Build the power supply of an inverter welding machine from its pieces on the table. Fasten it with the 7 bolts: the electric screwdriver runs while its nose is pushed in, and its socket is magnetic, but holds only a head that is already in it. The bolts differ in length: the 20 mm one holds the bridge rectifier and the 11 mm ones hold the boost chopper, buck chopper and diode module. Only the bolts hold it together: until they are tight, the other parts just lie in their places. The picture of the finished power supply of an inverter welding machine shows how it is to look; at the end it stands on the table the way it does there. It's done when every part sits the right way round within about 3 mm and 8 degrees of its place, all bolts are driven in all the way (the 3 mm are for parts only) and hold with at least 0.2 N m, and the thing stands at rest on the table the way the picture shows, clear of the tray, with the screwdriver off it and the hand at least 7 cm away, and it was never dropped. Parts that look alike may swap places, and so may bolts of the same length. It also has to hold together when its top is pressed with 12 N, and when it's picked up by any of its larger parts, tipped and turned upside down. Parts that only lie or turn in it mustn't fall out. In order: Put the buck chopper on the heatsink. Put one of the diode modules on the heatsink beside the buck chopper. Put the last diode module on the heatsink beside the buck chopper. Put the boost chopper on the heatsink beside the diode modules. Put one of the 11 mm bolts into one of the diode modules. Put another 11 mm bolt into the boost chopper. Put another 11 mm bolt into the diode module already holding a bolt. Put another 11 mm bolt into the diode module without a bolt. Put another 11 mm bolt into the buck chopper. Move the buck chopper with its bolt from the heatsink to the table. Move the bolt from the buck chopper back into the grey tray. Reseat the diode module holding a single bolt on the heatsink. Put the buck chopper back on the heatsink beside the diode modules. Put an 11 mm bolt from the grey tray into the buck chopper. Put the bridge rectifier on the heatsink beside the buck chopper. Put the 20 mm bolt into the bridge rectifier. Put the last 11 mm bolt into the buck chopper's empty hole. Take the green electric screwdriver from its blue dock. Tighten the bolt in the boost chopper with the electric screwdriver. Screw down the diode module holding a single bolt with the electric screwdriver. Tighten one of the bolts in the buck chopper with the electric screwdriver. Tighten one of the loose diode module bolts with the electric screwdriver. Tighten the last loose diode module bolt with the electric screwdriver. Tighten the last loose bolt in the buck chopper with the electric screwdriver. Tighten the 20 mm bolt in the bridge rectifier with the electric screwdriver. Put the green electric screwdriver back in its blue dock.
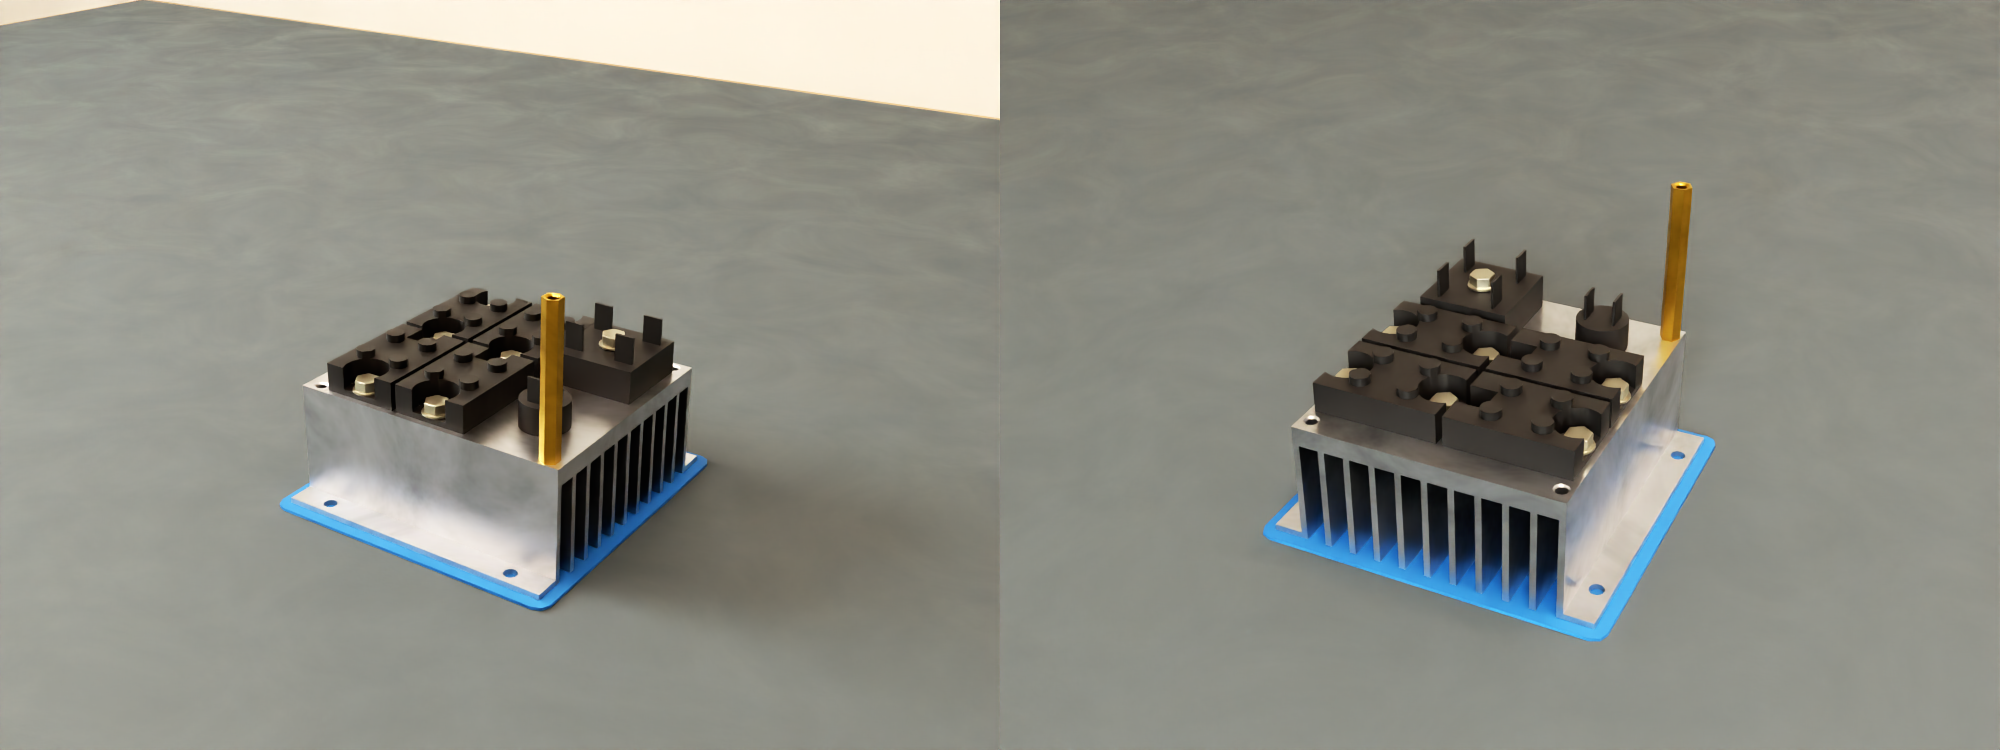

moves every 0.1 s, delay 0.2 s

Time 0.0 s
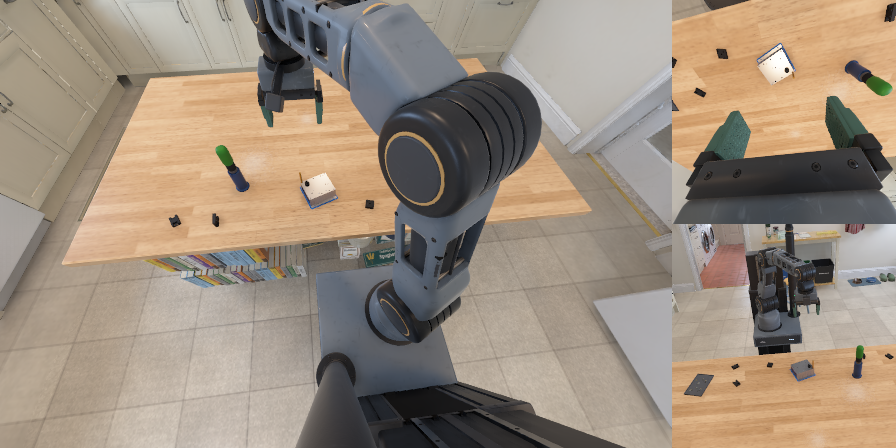C562 R475583359499600500401499489094e523537289

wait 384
B497500504
R496500498500499500500 B487500513
R489499493500497500500 B475499526
R483499487500495500500 B463499540
R480500486500495500500 B453498550
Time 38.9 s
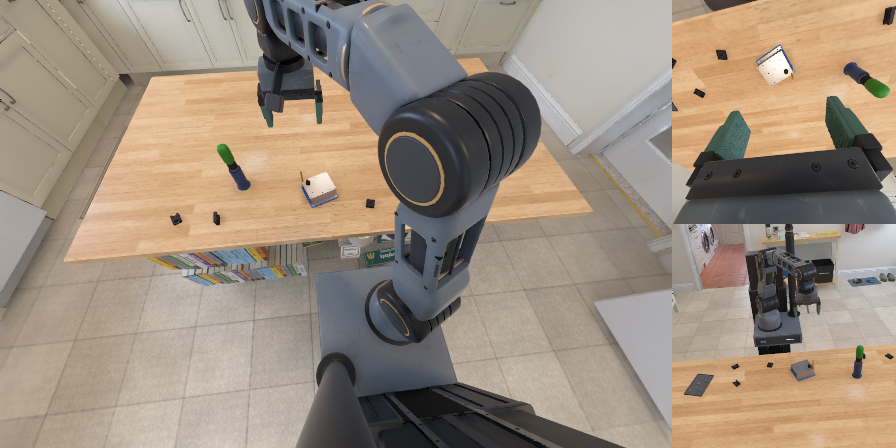C562 R475584359499600499401499489094e522537289

R481500486501495500500 B444497558
R483499487501495500500 B438496565
R487499489500496500500 B435496566
R493500495 B435496565
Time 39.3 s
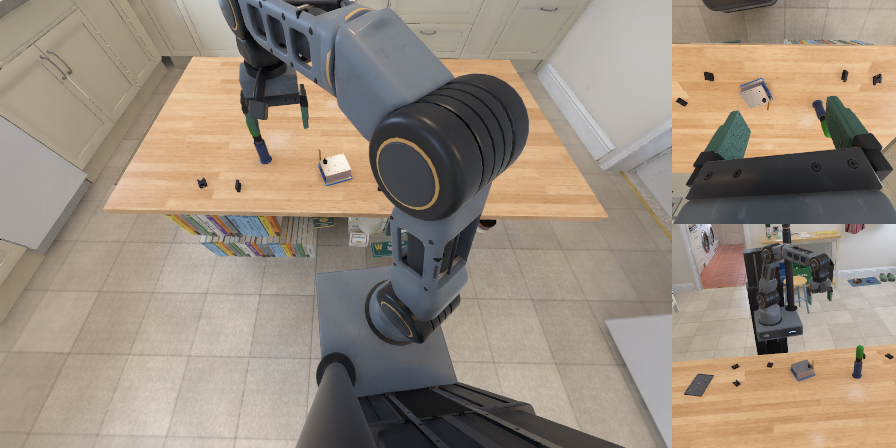C562 R467584354499600500402499482094e520537288

B438496563
R501500501 B443497559
R506500505500501501500 B450498550
R511500509500503500500 B458498541
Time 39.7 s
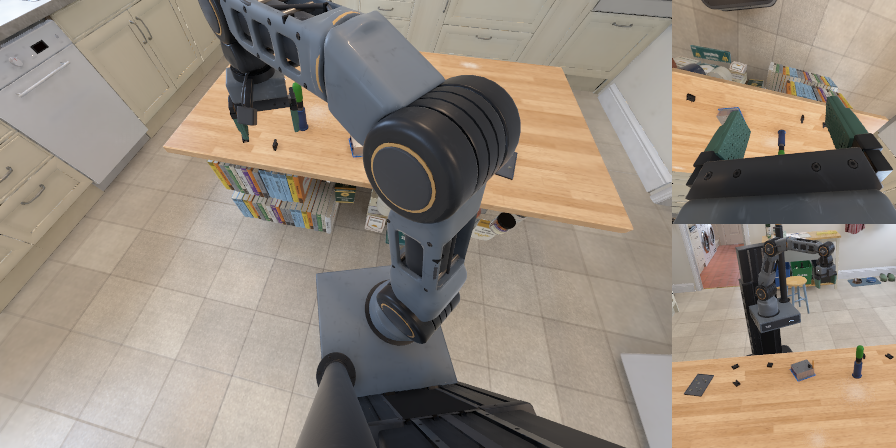C562 R463583352500600500402500478094e519538289

R514500509500504500500 B470499531
R516501512500504500500 B482499517
R520500514500505500500 B495500507
R517500512499505500500 B505500510
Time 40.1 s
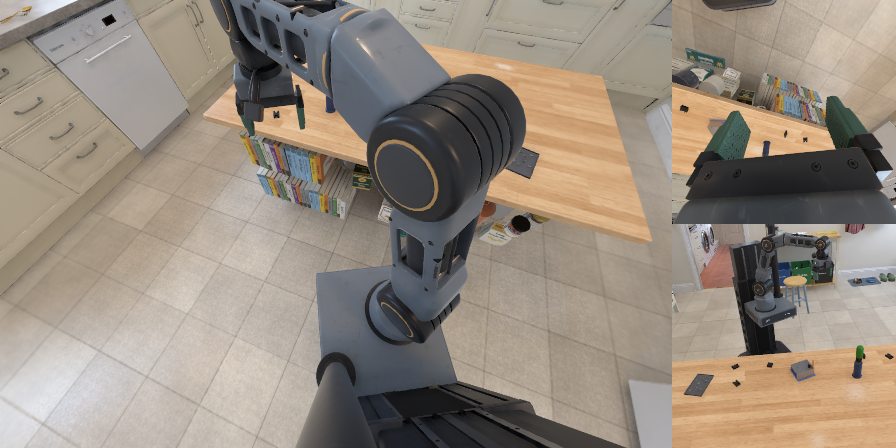C562 R467583354499600500402499481094e520537289

R506500505499502500500 B513500523
R492500496500498500500 B520500539
R483500488501495500500 B527501552
R481501487500494500500 B532502563
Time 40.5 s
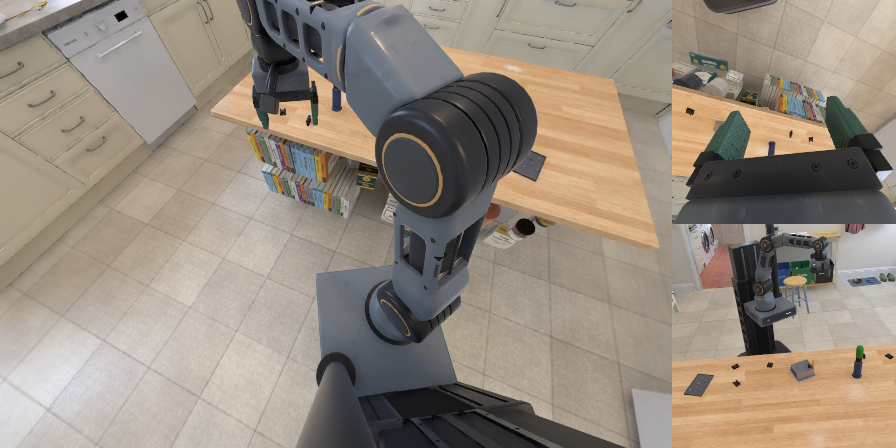C562 R473583358499600499401499487094e522537289

R482500487500494500500 B537502570
R486500489500495500500 B540503574
R490500493500497500500 B542503577
R493500495500498500500 B542503578
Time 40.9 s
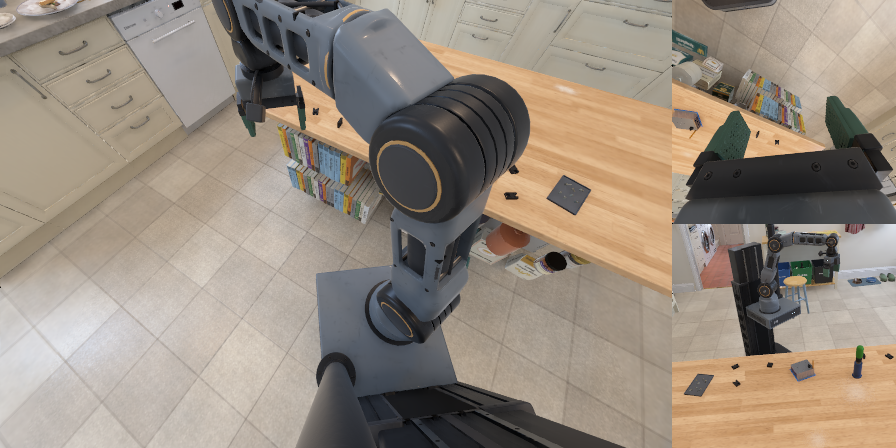C562 R466583353499600500402499479094e520537288

B540503575
R501500500 B538503571
R504500502500502500500 B534502562
R508500507500503500500 B529502551
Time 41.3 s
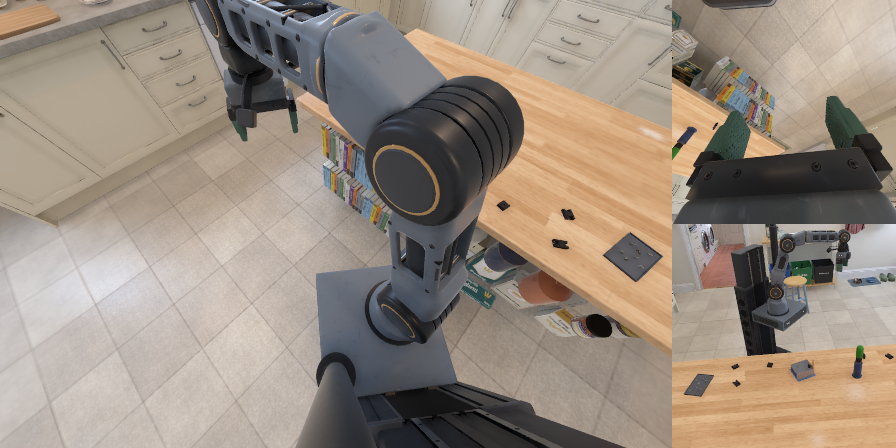C562 R463583350499600500403499476094e519537288

R512500510500504500500 B522501540
R515499511500505500500 B516501529
R518500512500505500500 B508501514
R520500513500506500500 B503500501
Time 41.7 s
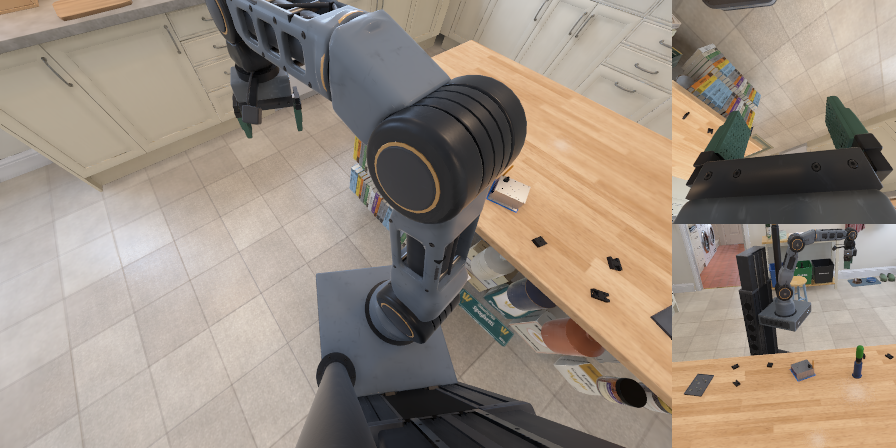C562 R466583353499600500402499480094e520537288

R521499513500506500500 B503500490
R520499512500505500500 B506500481
R519500512500505500500 B510500471
R518500510500505500500 B513500462
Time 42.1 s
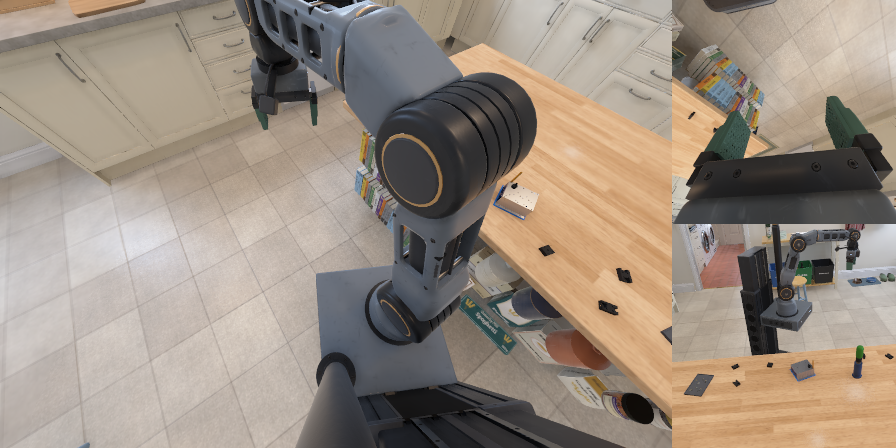C562 R474583359499600500401499488094e522537290

R516500509500504500500 B516500454
R514500508500504500500 B519500447
R514500507500504500500 B522499440
R513501507500503500500 B524499433
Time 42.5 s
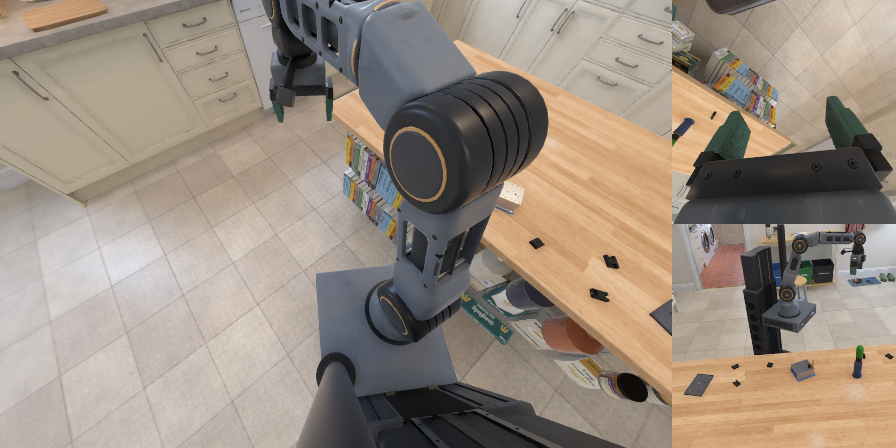C562 R481583363499600500400499495094e524537290

R513500506500503500500 B526499427
R511500505500503500500 B527498423
R510500504500503500500 B529498417
R509500505500503500500 B530498415
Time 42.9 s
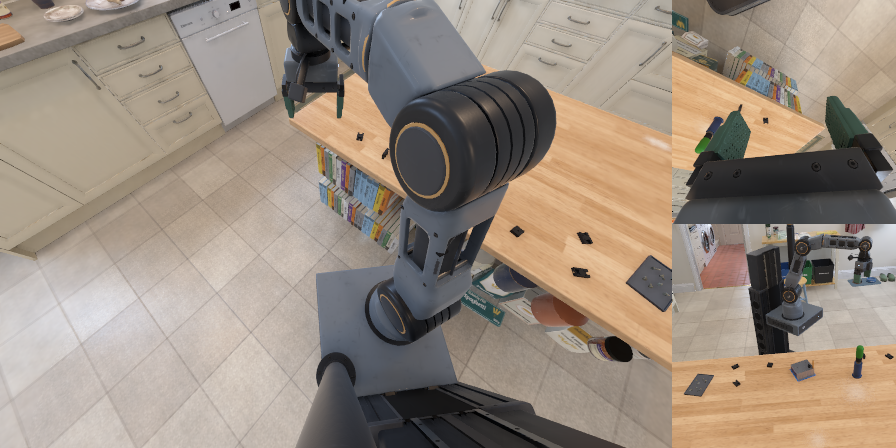C562 R487583366499600500400499500094e525537290

R506500503 B530498415
R504500501 B530497414
R503500501 B531497415
R501500500 B530497417
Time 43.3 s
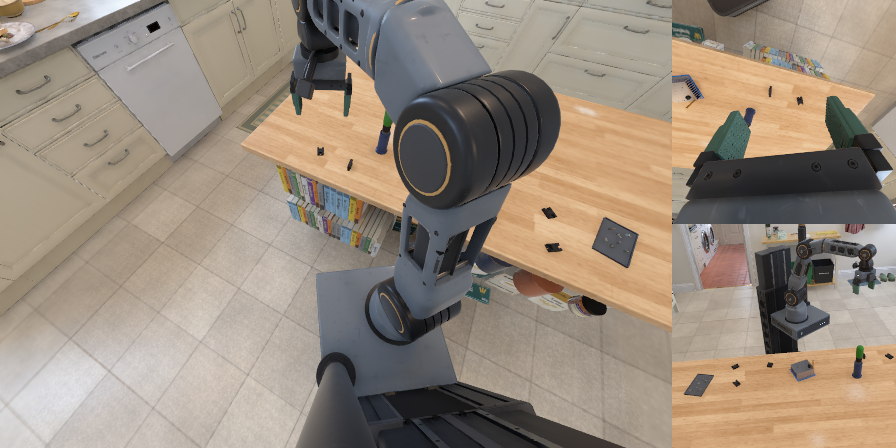C562 R490583367499600500400499504094e526537291

R498500499 B529498421
R496499497500499500500 B528498424
R494500497500498500500 B526498429
R494500497 B524498434
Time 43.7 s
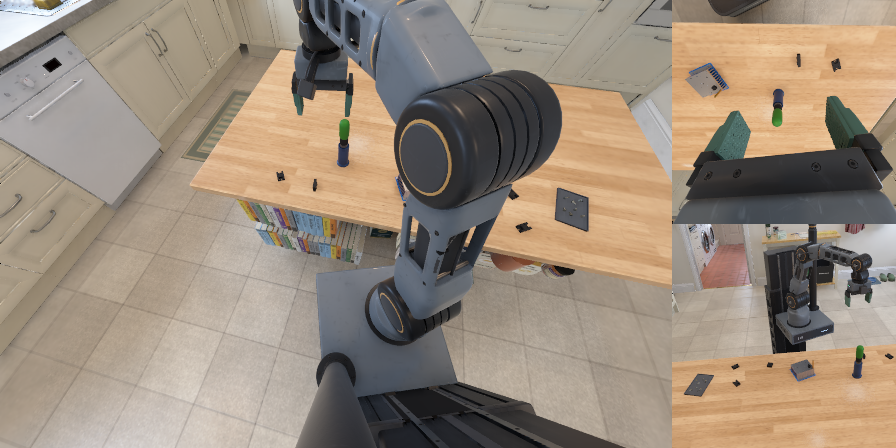C562 R491583367499600500400499504094e526537291

R492499496500498500500 B521498443
R489500495500497500500 B519499450
R488500494500496500500 B516499458
R488500493501496500500 B513499465
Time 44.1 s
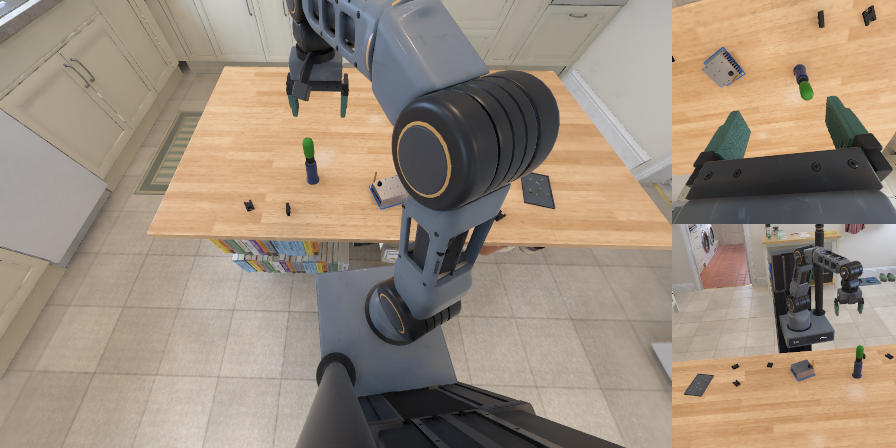C562 R488583366499600500400499501094e525537290

R488500493500497500500 B510499473
R487499492500497500500 B507499482
R485500493500496500500 B503499491
R485500491500496500500
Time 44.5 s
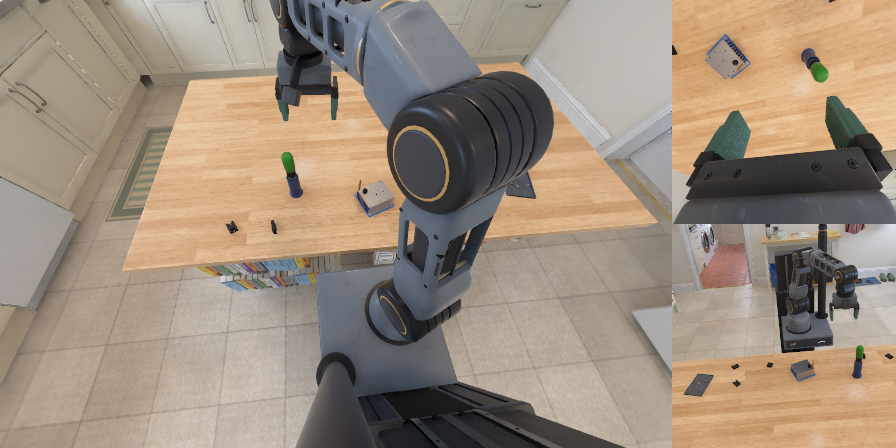C562 R483583363499600500400499496094e524537290

R487500492500496500500
R492500495
R496500498
hold
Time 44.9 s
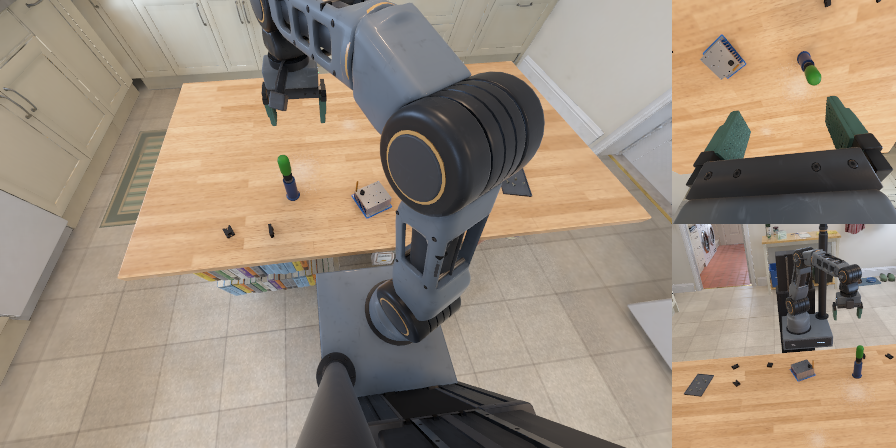C562 R477583360499600500400499490094e523537290

hold
R500500500
hold
hold
hold
B500500500
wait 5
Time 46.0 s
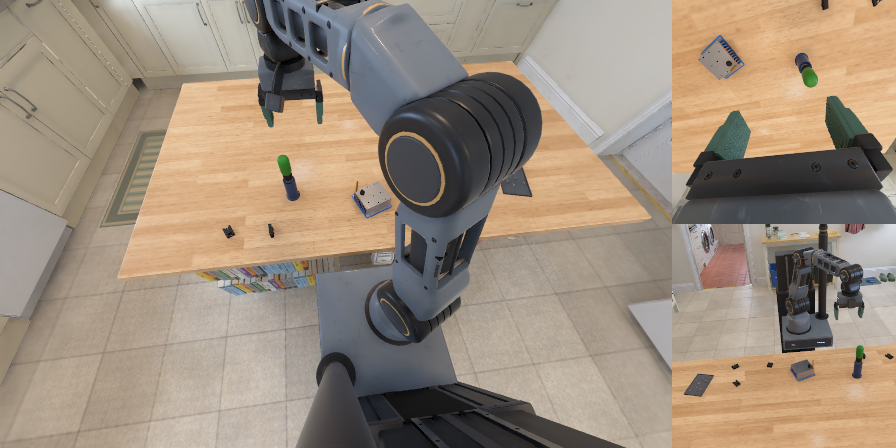C562 R476583359499600500401499490094e523537289

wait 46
R496499498501501501500
R490497496502502501460
R482494492503504502460
R473492489504506504460
R464491485505508506500
R456491482504510507500
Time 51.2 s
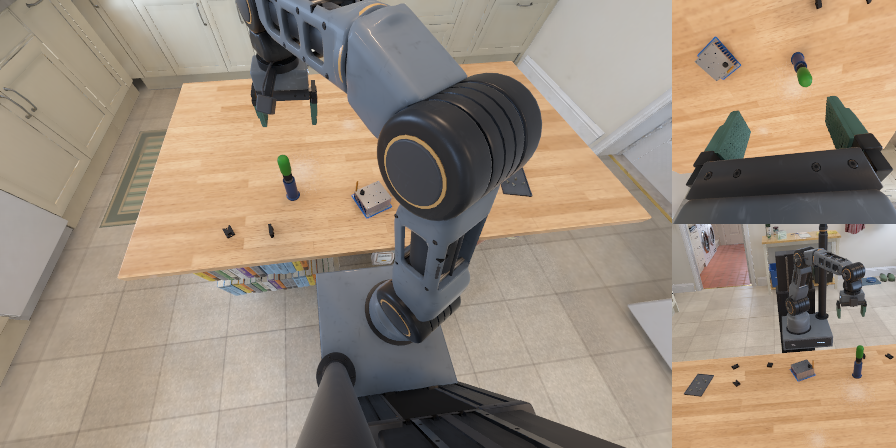C562 R471582358498600502400498493094e522537288

R452494480503511508460
R451497480503511508468
R452499480502511508500
R454501480500512508500
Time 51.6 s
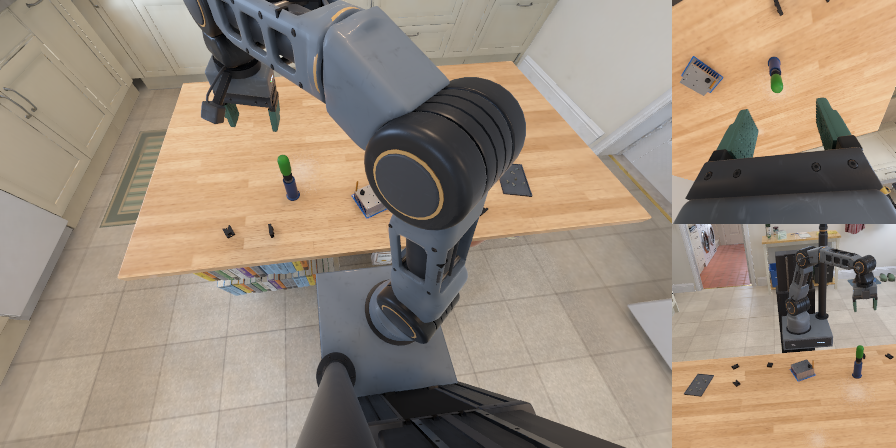C562 R454579350489599509401489506068e519537287

R457508481498513507500
R462516483497515506500
R469527485496517503500
R477537486494519501500
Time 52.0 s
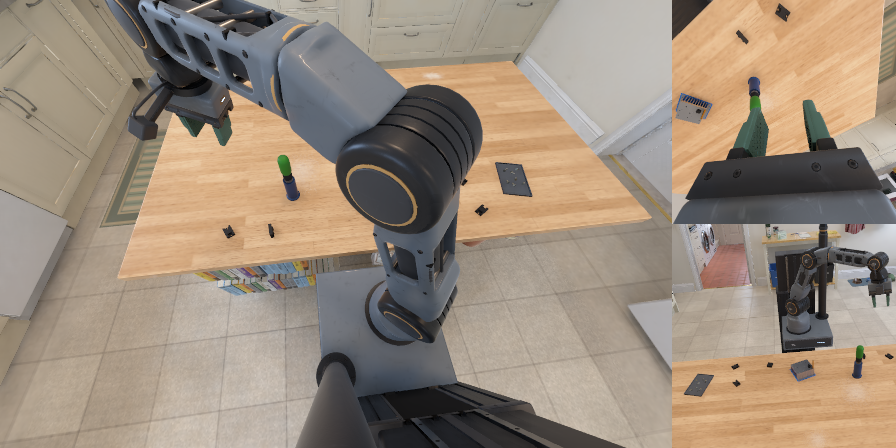C562 R434580342481597513405479524045e512539287

R484544489493520499500
R489548492493520497500
R490549494493520496500
R489550495494521496500
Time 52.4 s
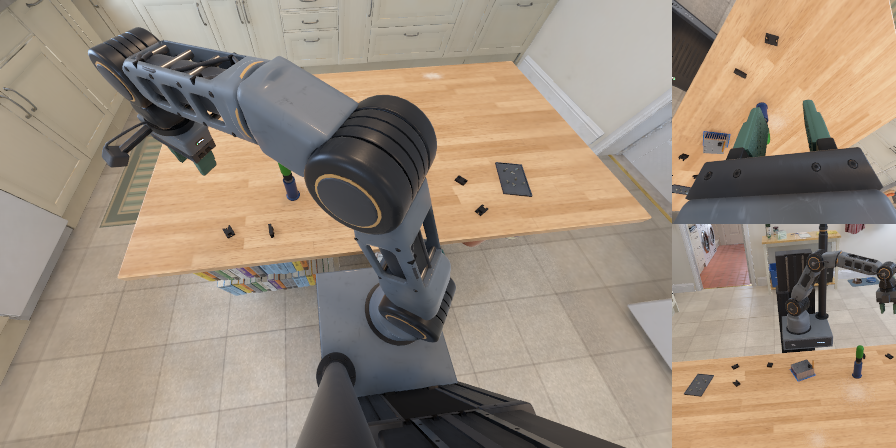C562 R423594336483598510416480551045e505542288

R488551495495521497500
R488553494495522497500
R489552494496522496500
R490551494497521496500
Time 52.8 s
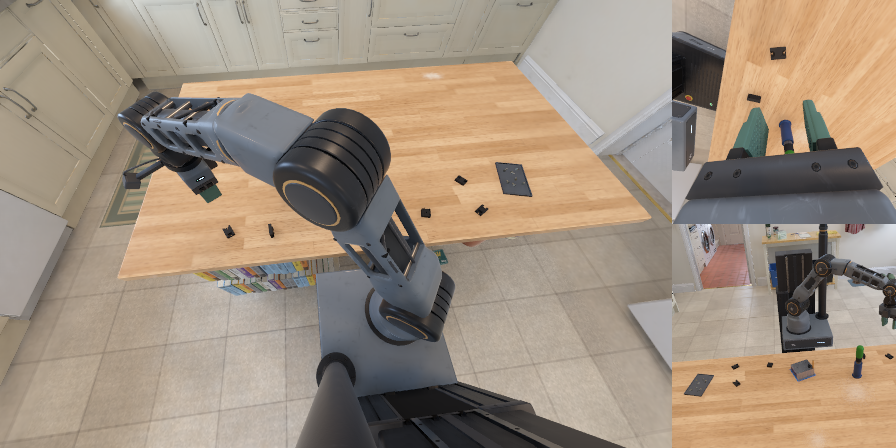C562 R419616334491599505435491575045e496548292

R491548494498519497500
R492545495498518498500
R493538496499514499500
R496529497499510499500
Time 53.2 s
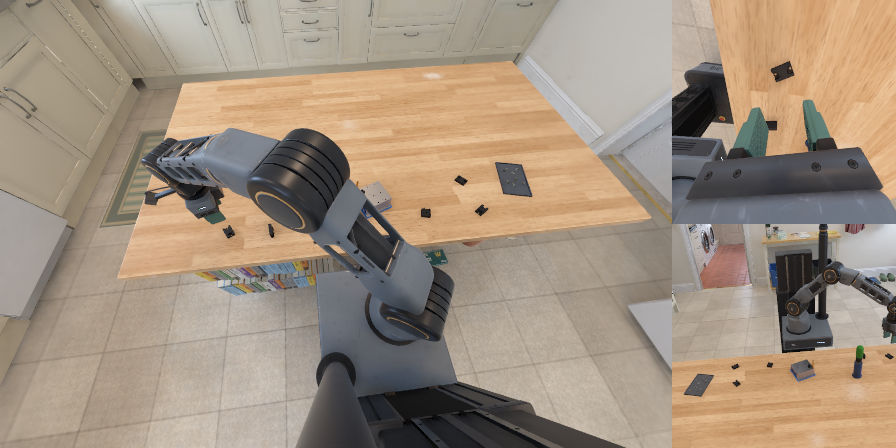C562 R414638331498600501461498592045e486557295

R498518498500506500500
R498511500
R499504500
hold
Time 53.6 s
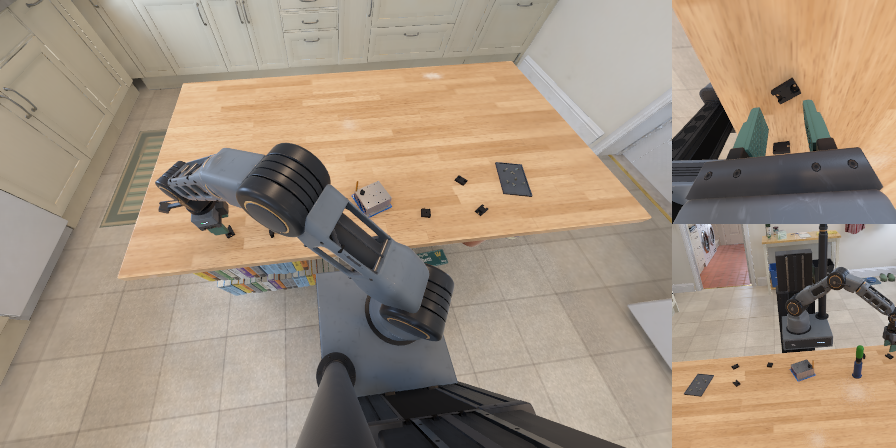C562 R412651330500600500477500597045e480563297

hold
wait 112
R500501500499499500505
R500503500499496500500
R500506501500491500500
